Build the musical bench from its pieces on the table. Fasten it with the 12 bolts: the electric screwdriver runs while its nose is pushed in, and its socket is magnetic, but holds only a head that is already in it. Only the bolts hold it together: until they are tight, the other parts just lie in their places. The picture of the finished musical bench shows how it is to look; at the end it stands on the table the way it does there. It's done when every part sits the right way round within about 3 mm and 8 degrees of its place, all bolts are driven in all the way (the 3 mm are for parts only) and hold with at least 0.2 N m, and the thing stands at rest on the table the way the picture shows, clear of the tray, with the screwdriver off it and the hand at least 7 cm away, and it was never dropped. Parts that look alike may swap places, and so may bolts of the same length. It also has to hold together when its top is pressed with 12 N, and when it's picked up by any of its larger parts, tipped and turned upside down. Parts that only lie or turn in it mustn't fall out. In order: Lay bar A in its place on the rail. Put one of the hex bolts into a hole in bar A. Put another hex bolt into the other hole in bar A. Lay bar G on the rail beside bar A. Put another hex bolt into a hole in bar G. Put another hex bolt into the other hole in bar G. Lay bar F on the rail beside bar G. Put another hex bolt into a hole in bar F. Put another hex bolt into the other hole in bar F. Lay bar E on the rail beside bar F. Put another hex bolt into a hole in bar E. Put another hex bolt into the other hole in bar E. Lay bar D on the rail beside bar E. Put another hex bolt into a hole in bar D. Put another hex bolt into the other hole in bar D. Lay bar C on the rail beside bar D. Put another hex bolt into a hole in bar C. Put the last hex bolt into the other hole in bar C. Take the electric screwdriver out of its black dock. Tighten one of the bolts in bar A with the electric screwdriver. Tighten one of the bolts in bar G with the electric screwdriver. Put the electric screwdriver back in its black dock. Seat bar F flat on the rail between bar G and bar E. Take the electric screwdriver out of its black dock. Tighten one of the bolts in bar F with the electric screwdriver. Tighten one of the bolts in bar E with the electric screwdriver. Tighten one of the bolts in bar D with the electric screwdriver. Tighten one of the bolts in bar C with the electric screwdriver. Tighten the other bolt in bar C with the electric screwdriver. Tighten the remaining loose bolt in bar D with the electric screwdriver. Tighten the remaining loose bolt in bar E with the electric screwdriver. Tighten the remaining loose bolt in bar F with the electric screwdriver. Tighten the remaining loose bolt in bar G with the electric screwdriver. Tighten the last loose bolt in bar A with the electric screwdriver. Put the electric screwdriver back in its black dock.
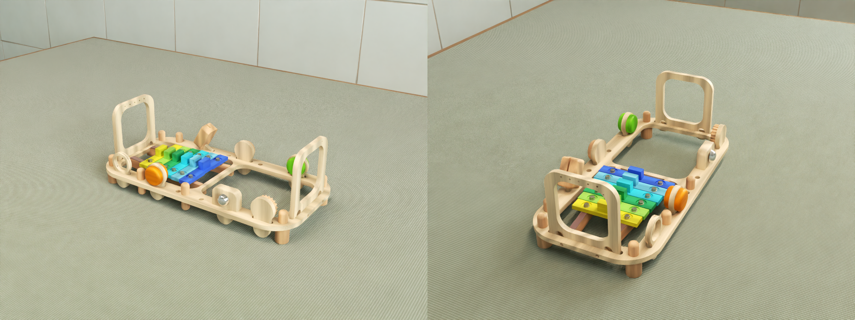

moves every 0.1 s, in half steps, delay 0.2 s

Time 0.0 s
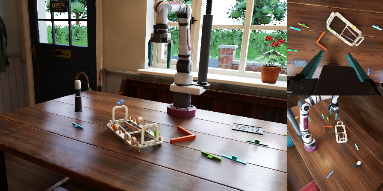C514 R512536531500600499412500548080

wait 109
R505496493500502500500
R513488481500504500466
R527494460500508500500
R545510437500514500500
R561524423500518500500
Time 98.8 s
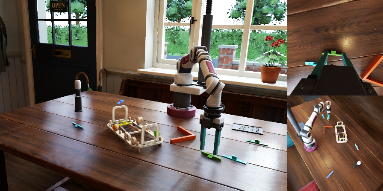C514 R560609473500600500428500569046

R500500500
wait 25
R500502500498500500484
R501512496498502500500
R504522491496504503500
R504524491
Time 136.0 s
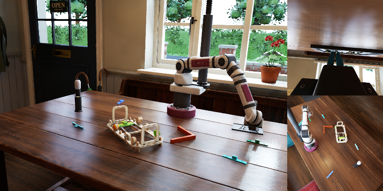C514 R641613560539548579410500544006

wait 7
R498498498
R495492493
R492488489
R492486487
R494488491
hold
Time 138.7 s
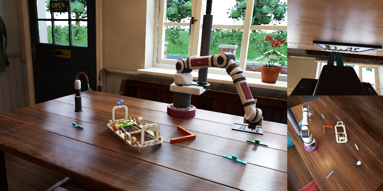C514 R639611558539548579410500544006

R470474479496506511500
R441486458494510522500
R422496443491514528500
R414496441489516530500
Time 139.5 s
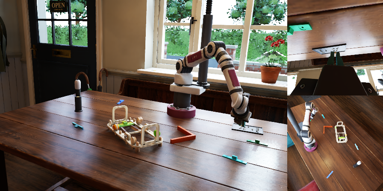C514 R613606541536567565423481561006

R393500459490520532500
R389500464489520530500
R391498470489520530500
R389496472489522530500
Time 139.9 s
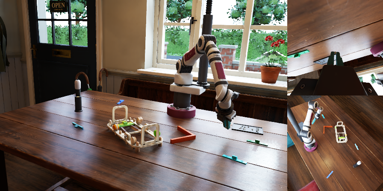C514 R594606533530577556437472572006

R387496474489522530500
R388494476491522530500
R388492480491522530500
R388490487489522529500
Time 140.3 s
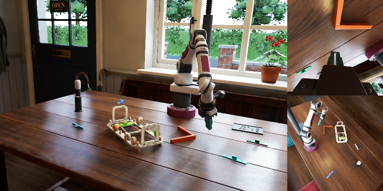C514 R571605527522586546456467584006

R386486491489522529500
R385484497491524528500
R386484501491524528500
R387482505489524529500
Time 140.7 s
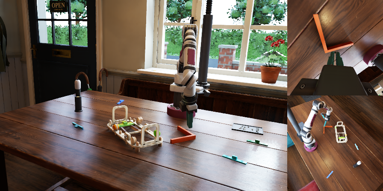C514 R544602524511593535481467593006

R388478511489524529500
R389476515491526528500
R390476521491526528500
R389478525489524527500
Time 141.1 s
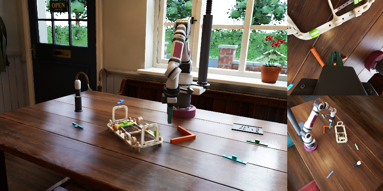C514 R521597526499596527504474596006

R392480531489524527500
R393480534489526527500
R396490540489526527500
R400506543489526527500
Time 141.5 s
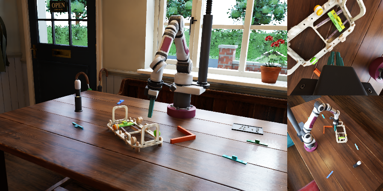C514 R501593531488597520523483596006

R420528537492520522500
R451550523495512515500
R478556510498506509500
R494544503
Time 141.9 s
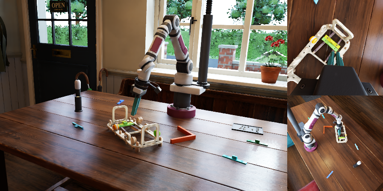C514 R482598539476596516541495591006

R500526500
hold
hold
hold
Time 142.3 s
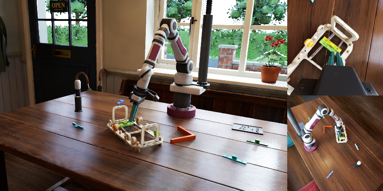C514 R481604540475595516542496591006

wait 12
R500502500
R502506500500500498500
R504506499499500496500
hold
hold
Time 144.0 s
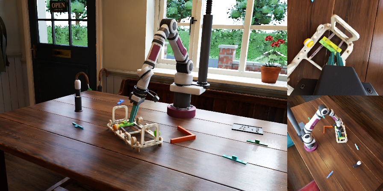C514 R481605540476596516542496591006

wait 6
R500502500
R500506500
R500508500
R500508500
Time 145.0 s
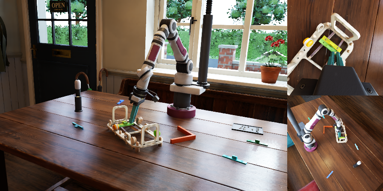C514 R481605540476596515542496591006

R500506500
hold
hold
R500500502
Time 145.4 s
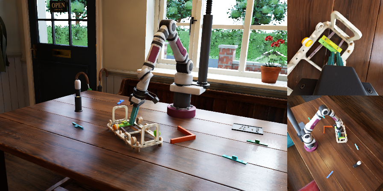C514 R481607540476596515542496591006

hold
hold
hold
hold
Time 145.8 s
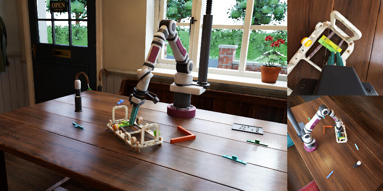C514 R482607540476596515542496591006

hold
R500500500500500500514
R500500500500500500506
hold
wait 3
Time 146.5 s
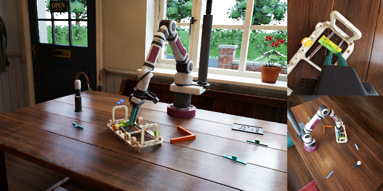C514 R482607540476596515542496591012

hold
hold
hold
hold
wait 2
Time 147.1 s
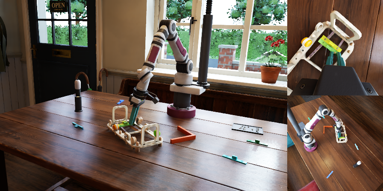C514 R482607540476596515542496591012

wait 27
R500498500
R500480500
R500456498
R509442492502492500500
R518442486506482499503
R529460480510472498500
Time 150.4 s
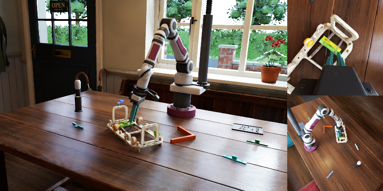C514 R482601540476596515541496591012

R538480475512468498497
R542496472514466497500
R542502474514464497500
R542502476512462498500
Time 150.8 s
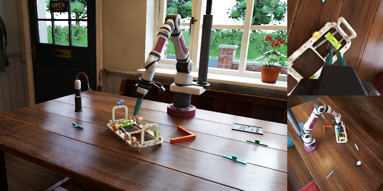C514 R487594536474595516525490596014

R545502477512464498500
R543502478512464500500
R541502480512466500500
R541502482514466497500
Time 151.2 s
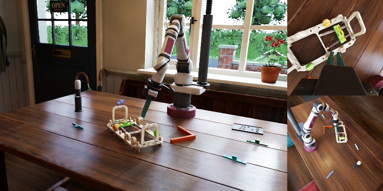C514 R498594530470594518495480598010

R543502482514464497500
R544502484512464500500
R542504484512464500500
R542506484512466500500
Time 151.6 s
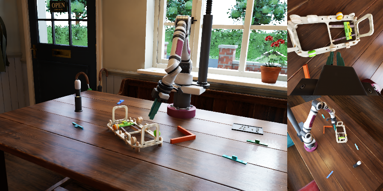C514 R507594526465592518470470591010

R542506484514466499500
R542506484514466499500
R542506484513464502500
R542506486513464502500
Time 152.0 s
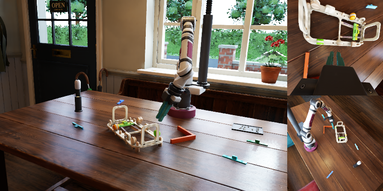C514 R515595523460590518451463579010

R543506490513466502500
R543506490514466501500
R543508492514464501500
R543508492513464502500
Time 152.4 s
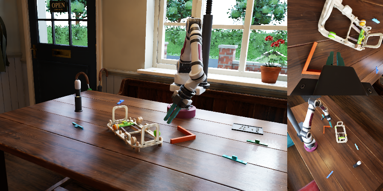C514 R525597520453587515432454557010

R546506493513466502500
R545506492515466503500
R543506492515464503500
R544508496513464504500
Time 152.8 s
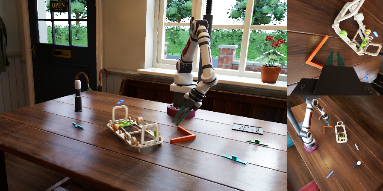C514 R534598519448585511421448533010

R544508498513466504500
R544506498513466506500
R544504498513466506500
R545504500513466506500
